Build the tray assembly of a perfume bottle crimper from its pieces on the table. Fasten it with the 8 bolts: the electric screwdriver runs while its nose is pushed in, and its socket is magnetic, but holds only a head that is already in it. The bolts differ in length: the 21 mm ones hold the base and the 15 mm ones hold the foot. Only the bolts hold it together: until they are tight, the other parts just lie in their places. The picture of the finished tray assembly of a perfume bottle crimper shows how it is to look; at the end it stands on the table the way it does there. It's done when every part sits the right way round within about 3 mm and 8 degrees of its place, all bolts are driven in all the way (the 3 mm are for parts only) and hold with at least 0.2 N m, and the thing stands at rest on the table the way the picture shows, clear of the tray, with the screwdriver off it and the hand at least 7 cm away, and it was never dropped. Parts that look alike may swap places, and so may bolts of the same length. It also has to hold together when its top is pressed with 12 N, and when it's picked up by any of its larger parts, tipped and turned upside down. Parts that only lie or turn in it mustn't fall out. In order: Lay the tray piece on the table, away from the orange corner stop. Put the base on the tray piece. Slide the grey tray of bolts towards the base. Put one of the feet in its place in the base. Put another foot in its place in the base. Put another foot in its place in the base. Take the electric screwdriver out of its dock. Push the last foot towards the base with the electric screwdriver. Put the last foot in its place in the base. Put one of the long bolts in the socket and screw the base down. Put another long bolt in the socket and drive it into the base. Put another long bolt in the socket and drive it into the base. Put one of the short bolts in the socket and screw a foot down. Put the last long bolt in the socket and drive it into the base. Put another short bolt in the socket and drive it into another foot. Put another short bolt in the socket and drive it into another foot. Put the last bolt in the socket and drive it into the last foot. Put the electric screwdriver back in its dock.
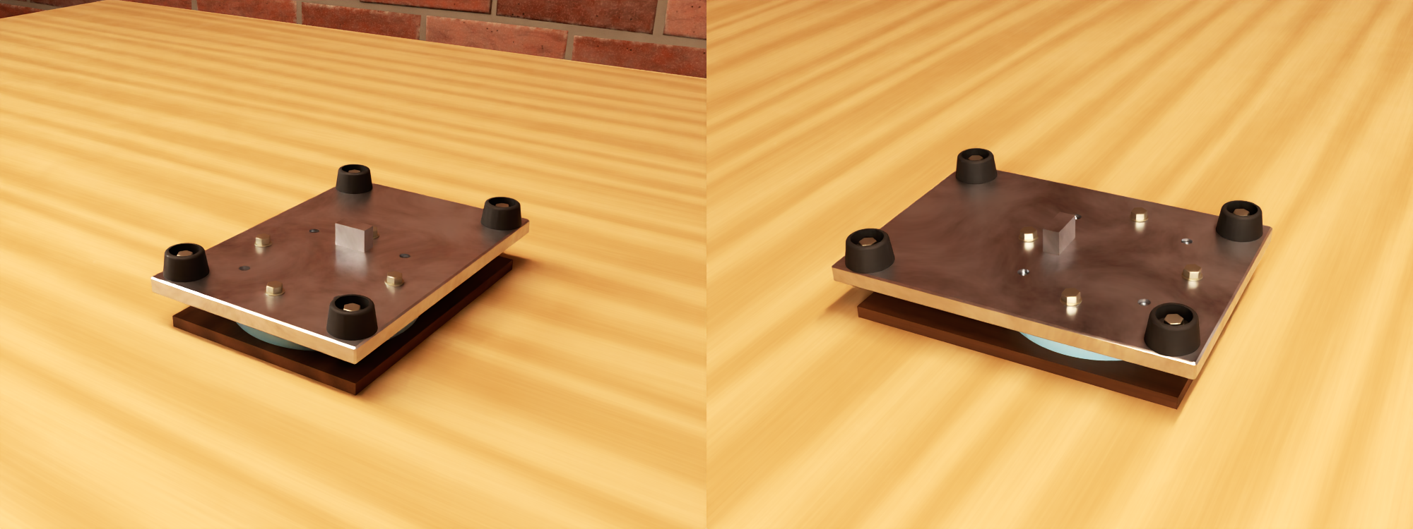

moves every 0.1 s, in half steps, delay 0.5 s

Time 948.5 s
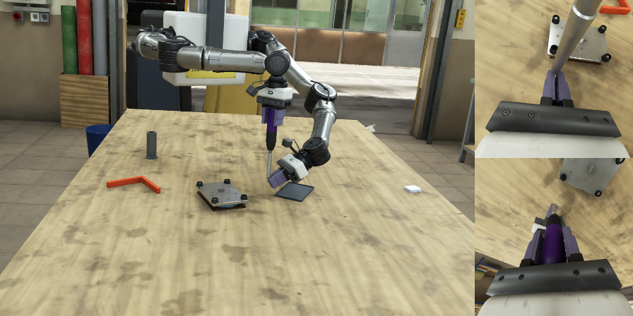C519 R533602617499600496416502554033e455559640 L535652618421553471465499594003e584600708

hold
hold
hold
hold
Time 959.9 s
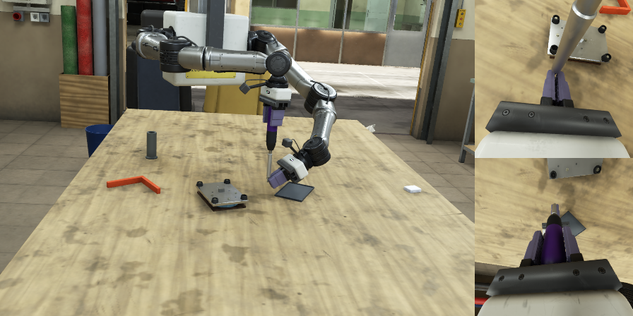C519 R533602618497600498459501591033e456559641 L535652618421553471465499594003e584600708

hold
hold
hold
hold
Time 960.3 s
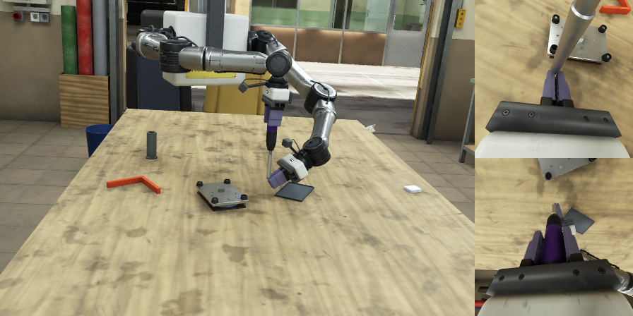C519 R533602618497600498475502597033e456559641 L535653618421553471465499594003e584600708

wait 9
R500500500500488500500
R500500500500474500500
R500498500500466500500
R500498498500462500500
R500498498500462500500
R500498498500462500500
R500498498500462500500
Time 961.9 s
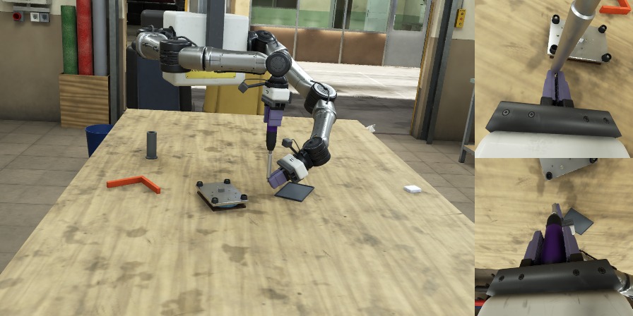C519 R533602618497600497466502594033e456559641 L535653618421553471465499594003e584600708

R500498498500462500500
R500498500500462500500
R500498500500464500500
R500498498500464500500
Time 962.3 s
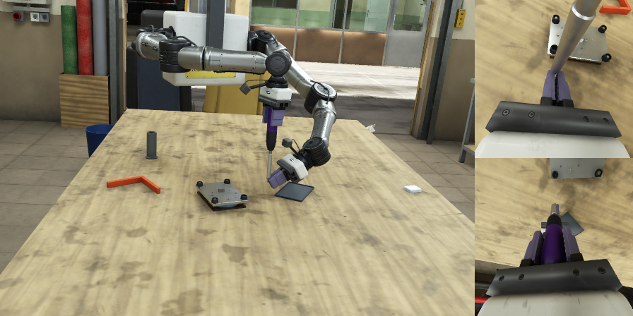C519 R533602618498600497442502581033e456559641 L535652618421553471465499594003e584600708

R502498499500464500500
R502498500500474500500
R500498500500488500500
hold
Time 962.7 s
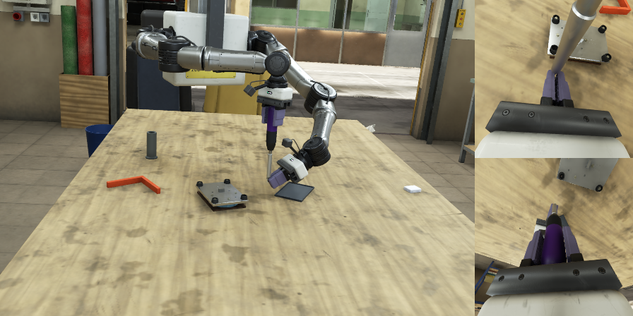C519 R533602617499600496422502562033e455559640 L535652618421553471465499594003e584600708

hold
hold
hold
hold
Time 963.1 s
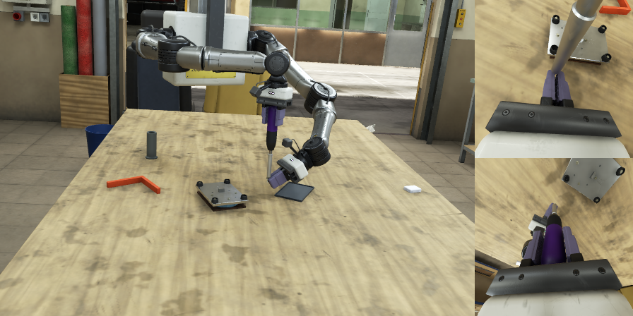C519 R533602617500600496411502546033e455559640 L535652618421553471465499594003e584600708

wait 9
R500496500
R500490500
R500484500500494500500
R500482498500482500500
R501482496500468500500
R501484496500454500500
R501484496500444500500
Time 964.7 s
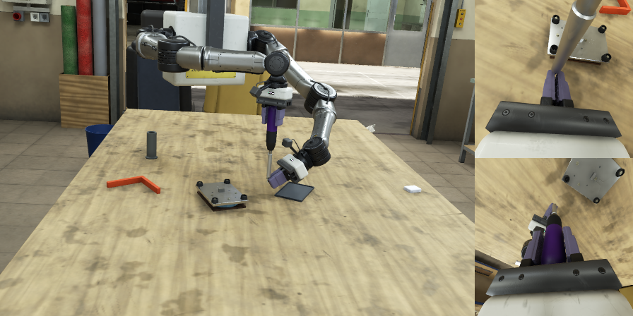C519 R533602617500600496411502547033e455559640 L535652618421553471465499594003e584600708

R501486496500442500500
R501486496500442500500
R501486496500444500500
R501486496500450500500
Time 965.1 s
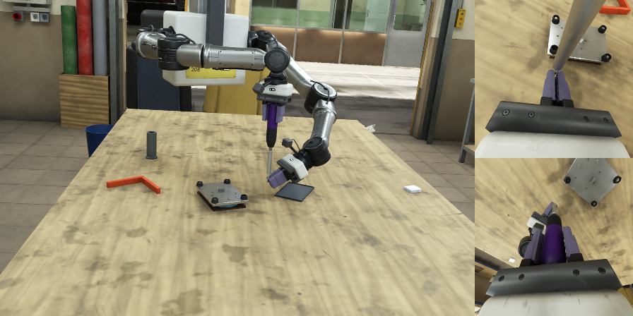C519 R533599617500600496405502531033e455557640 L535652618420553471465499594003e584600708

R500490498500464500500
R500494498500478500500
R500496498500490500500
hold
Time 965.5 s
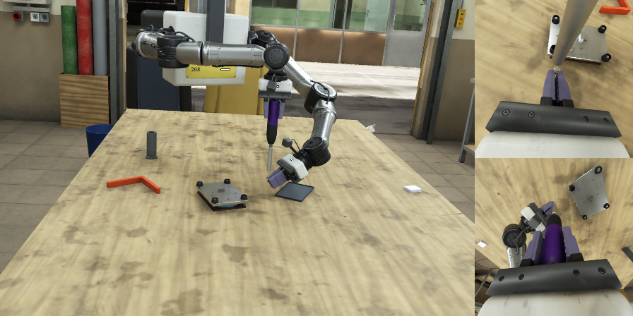C519 R533596616502600496401501489033e454556640 L535652618420553471465499594003e584600708

hold
hold
hold
hold
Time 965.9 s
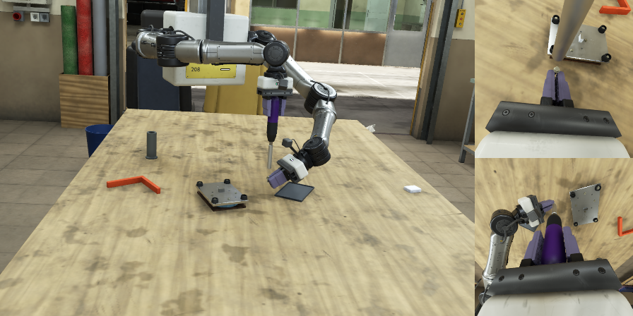C519 R533595615503600497406501466033e454555640 L535652618420553471465499594003e584600708

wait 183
R500498500
R500504502
R499512504
R499522506
R498526508
R499522506
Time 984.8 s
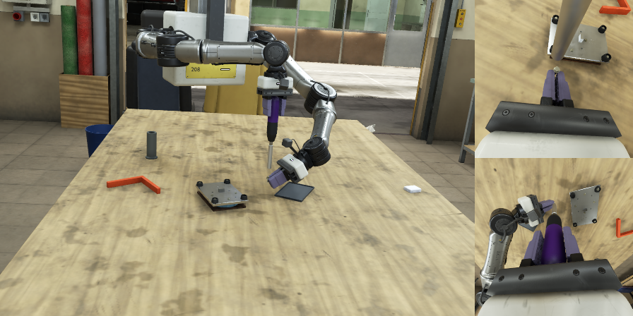C519 R533595615503600497406501465033e454555640 L535652618420553471465499594003e584600708

R500514502
R500508498
R500506498
R500502498
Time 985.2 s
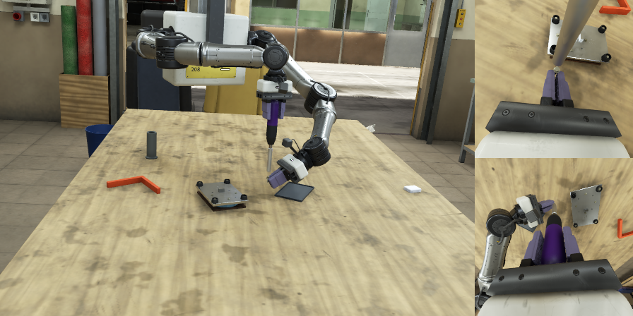C519 R533599617503600497406501465033e453557640 L535652618420553471465499594003e584600708

R500500498
R502498499
hold
R501498502
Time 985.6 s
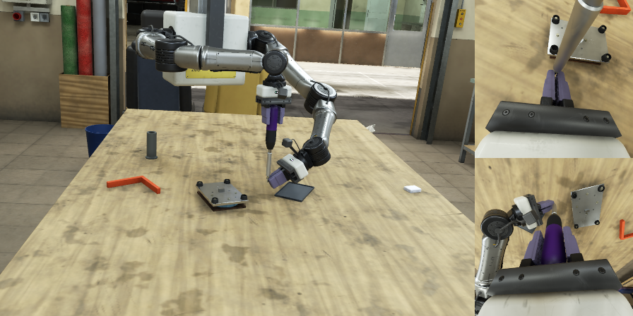C519 R533602617503600497406502465033e453559640 L535652618420553471465499594003e584600708

hold
R500500502
R498500501
R496498501
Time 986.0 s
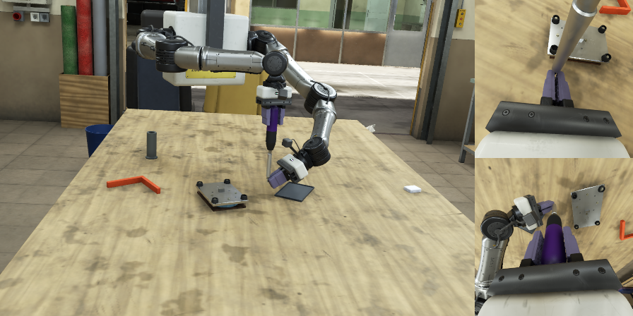C519 R533602616503600497406501465033e454559640 L535652618421553471465499594003e584600708

R496498499
R499498498
R501500496
R503500497
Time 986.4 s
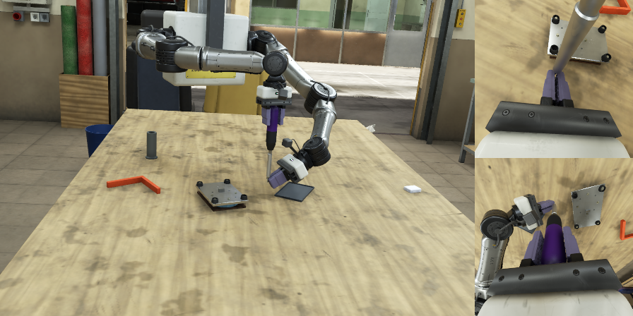C519 R533602617503600497406501465033e453559640 L535653618421553471465499594003e584600708

R503500497500502500500
R502498500500516500500
R500498502498530500500
R500498502498538500500
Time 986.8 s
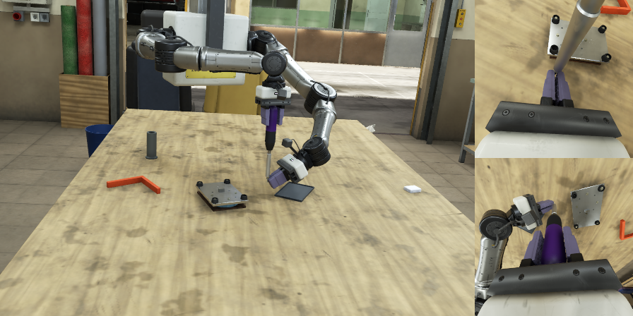C519 R533602617503600497406501465033e453559639 L535653618421553471465499594003e584600708

R500498498500538500500
R500498498500538500500
R500498500498538500500
R500498500498538500500
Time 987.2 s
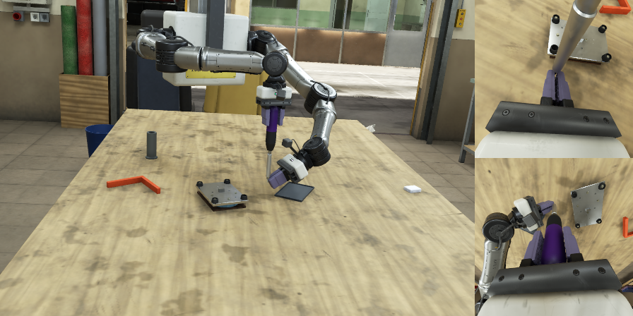C519 R533602617502600496403501476033e453559640 L535652618421553471465499594003e584600708

R500498498500538500500
R500498498500536500500
R500500500498536500500
R500500500498538500500
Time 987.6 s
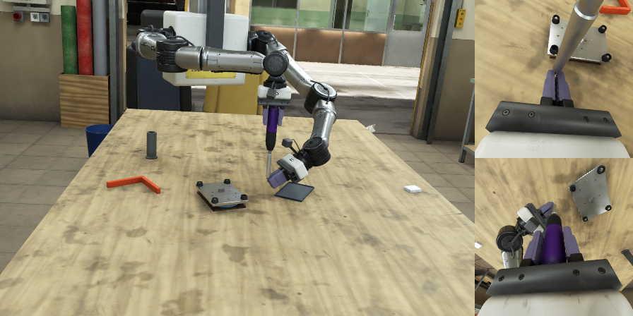C519 R533602617501600496400501504033e454559640 L535652618421553471465499594003e584600708

R500500500498538500500
R500498498498536500500
R500498498498536500500
R500498498498538500500
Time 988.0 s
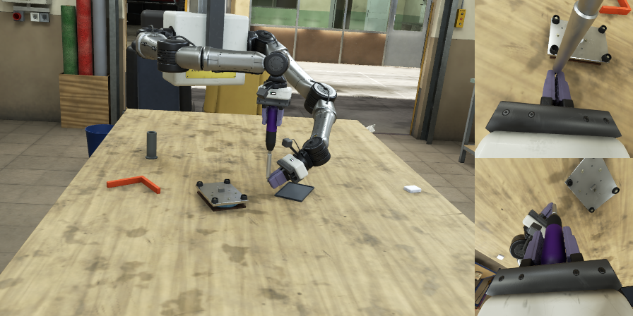C519 R533602617500600496405501531033e454559640 L535652618421553471465499594003e584600708

R500498500498538500500
R500498500499538498500
R500500498499538498500
R500500498500538500500
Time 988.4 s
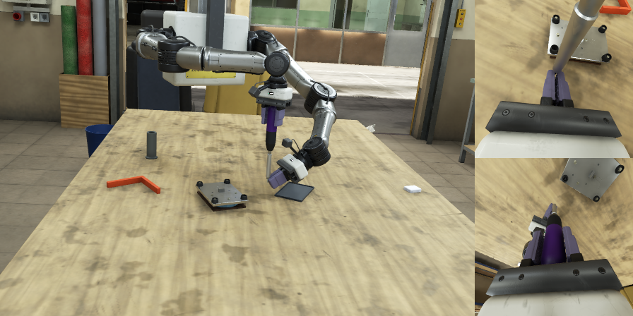C519 R533603617499600496417501556033e455559640 L535653618421553471465499594003e584600708

R500500498498538500500
R500500500498536500500
R500500498498536500500
R500500498498538500500
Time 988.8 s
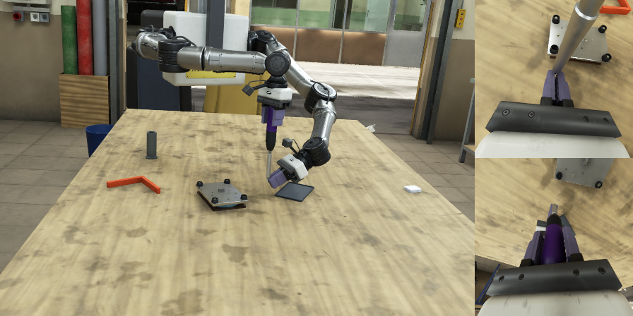C519 R532603618498600497436501577033e455559640 L535653618421553471465499594003e584600708

R500500498498534500500
R500500500498520500500
hold
hold
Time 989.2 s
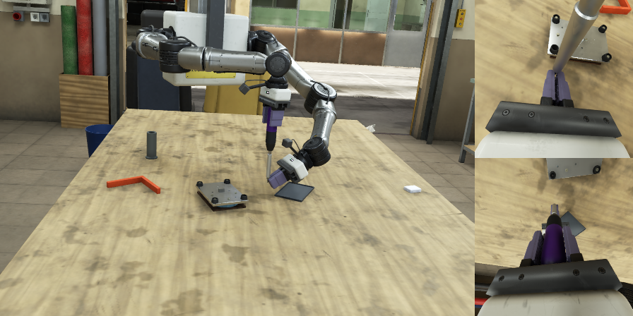C519 R533603618497600498460500591033e456559641 L535653618421553471465499594003e584600708

R500500498498500500500
hold
hold
hold
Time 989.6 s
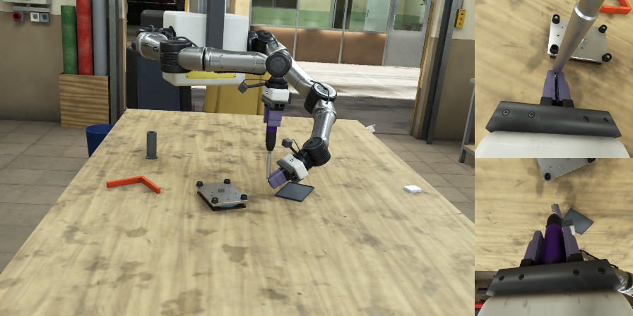C519 R533603618497600499475501597033e456560641 L535653618421554471465499594003e584600708

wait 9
R500500498498486500500
R500500498498472500500
R500500498498464500500
R500500498498462500500
R500500498498462500500
R500500498498462500500
R500498498499462498500
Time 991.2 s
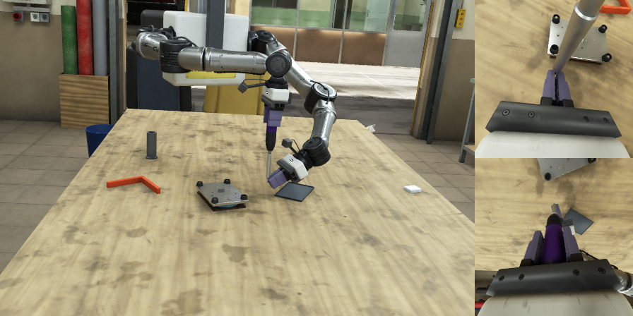C519 R533603618497600498468501595033e456559641 L535653618421554471465499594003e584600708

R500498498499462498500
R500498498498462500500
R502500499498462500500
R502498499498462500500
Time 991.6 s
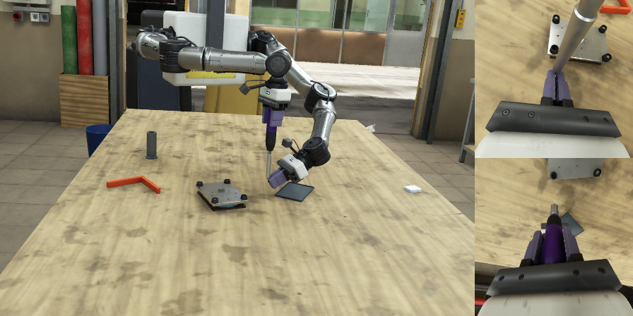C519 R533603618497600497444501583033e456559641 L535653618421553471465499594003e584599708

R502498499498464500500
R500496498499478498500
hold
R500496498500498500500
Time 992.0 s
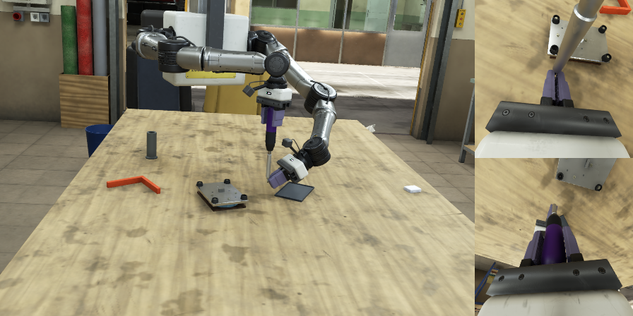C519 R532603617498600496423501564033e455559640 L535652618421553471465499594003e584599708

hold
R502496500498500500500
hold
hold
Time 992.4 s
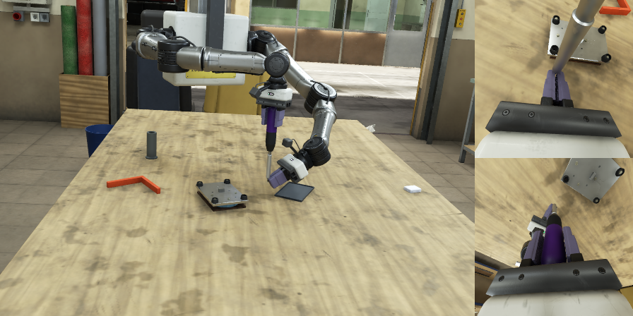C519 R532603617500600496411502546033e454559640 L535652618420553471465499594002e584599708

hold
hold
hold
R500498498
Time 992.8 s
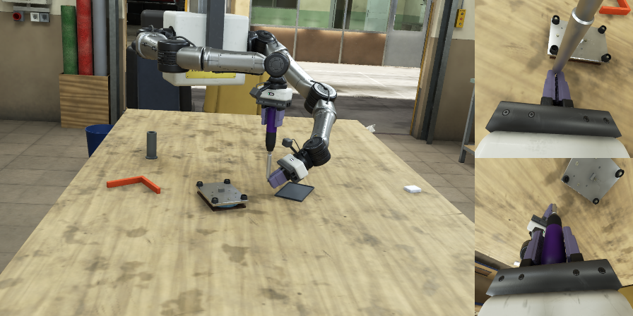C519 R533603617499600496411501546033e455559640 L535652618420553471465499594002e584599708

hold
hold
hold
hold
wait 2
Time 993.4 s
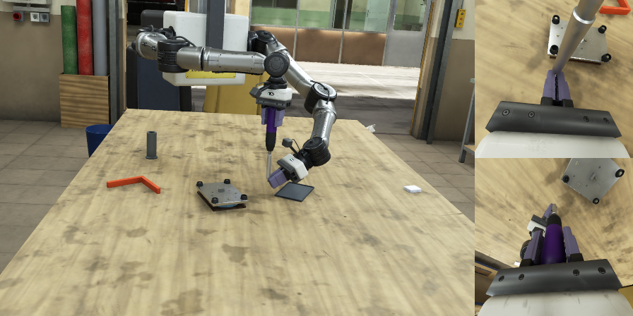C519 R532603617499600496411501546033e455559640 L535652618420553471465499594002e584600708

hold
hold
hold
hold
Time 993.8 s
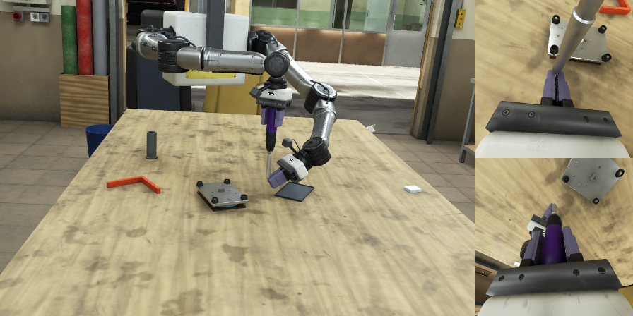C519 R532603617499600496411501546033e455559640 L535652618421553471465499594002e584600708

hold
hold
hold
hold
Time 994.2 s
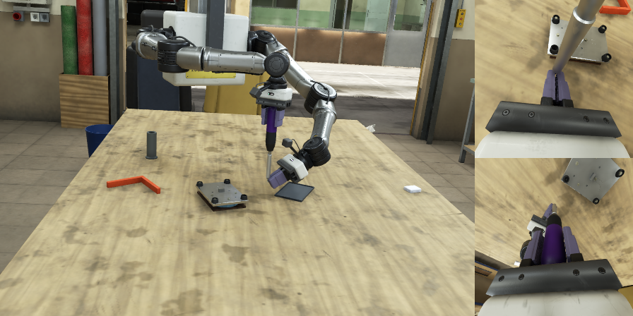C519 R532603617499600496411501546033e455559640 L535652618421553471465499594002e584600708

hold
hold
hold
hold
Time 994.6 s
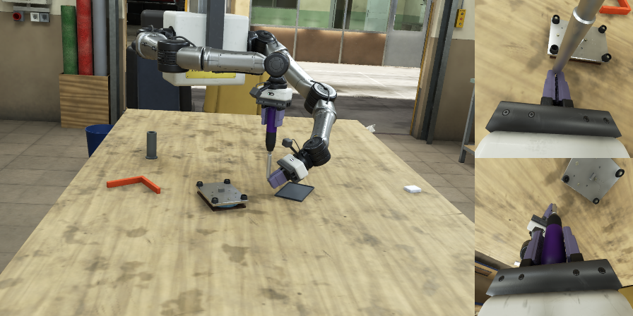C519 R532603617499600496411501546033e455559640 L535652618421553471465499594002e584600708

hold
hold
hold
hold
hold
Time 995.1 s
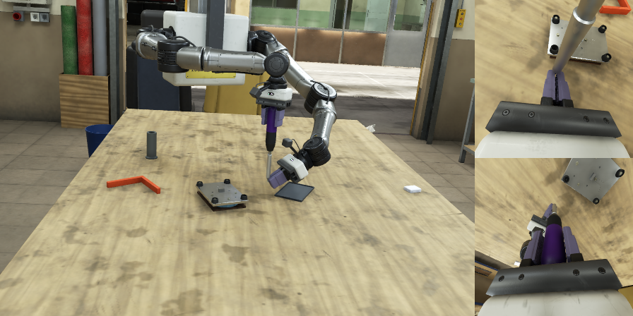C519 R532603617500600496411501546033e455559640 L535652618421553471465499594002e584599708

hold
hold
hold
hold
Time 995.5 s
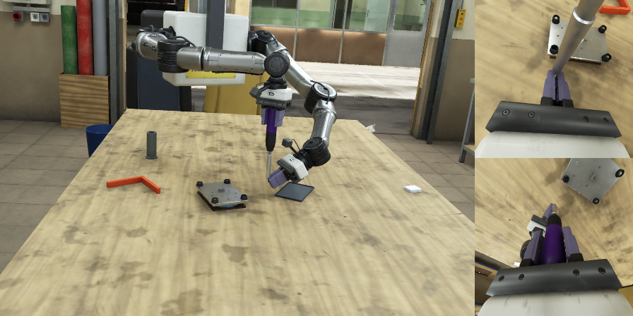C519 R532603617499600496411501546033e455559640 L535652618421553471465499594002e584600708

hold
hold
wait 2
R500500498
L500500500500500500514
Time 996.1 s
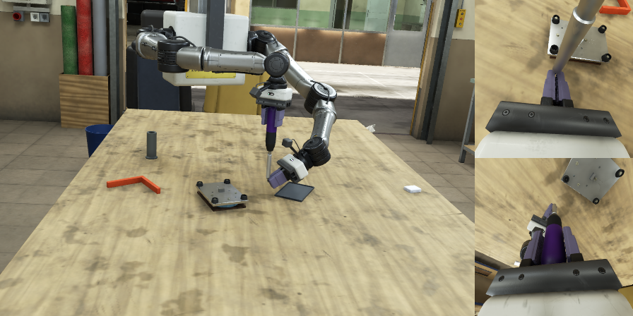C519 R532603617499600496411501546033e455559640 L535652618420553471465499594002e584600708

R500500498 L500500500500500500511
R500500498
hold
hold
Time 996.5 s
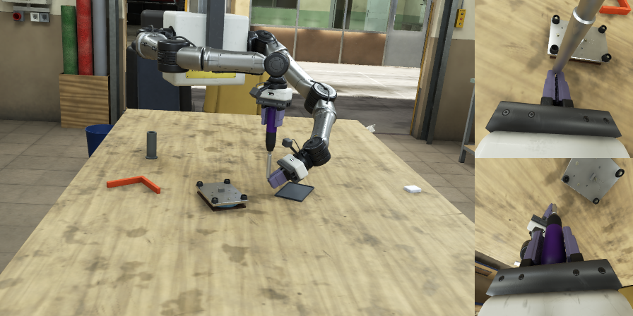C519 R532603617499600496411501546033e455559640 L535652618421553471465499594002e584600708

hold
hold
hold
R500496500500498500500
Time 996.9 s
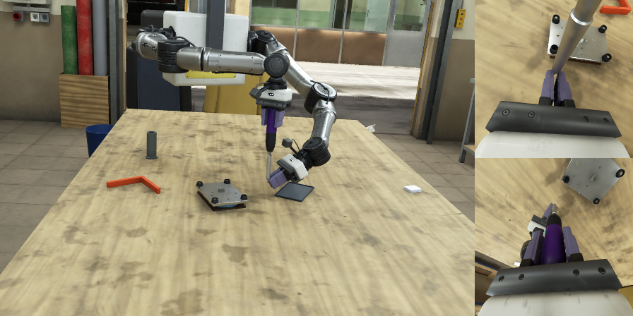C519 R533604617500600496411502546033e455559640 L535653618421553471465499594014e584600708

R494496499500486500500
R487496495500472500500
R478496490500450500500
R468500486500438500500
R459512482500438500500
R453522480502446500500
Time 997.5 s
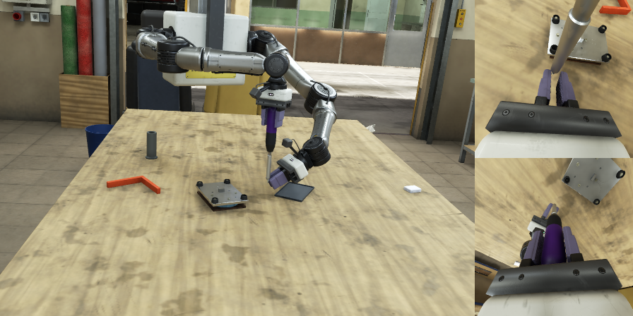C519 R532603617500600496409502542033e454559640 L535653618421553471465499594013e584600708

R451528482502450500500
R454526485500452500500
R464522487500462500500
R478512490500476500500
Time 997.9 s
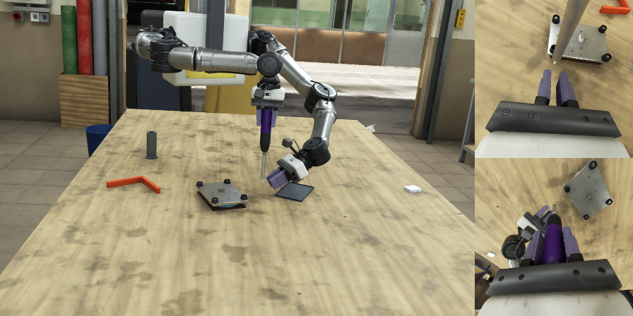C519 R526604614502600495400502503033e447560638 L535652618421553471465499594013e584600708

R491504496500488500500
hold
R500498498
hold
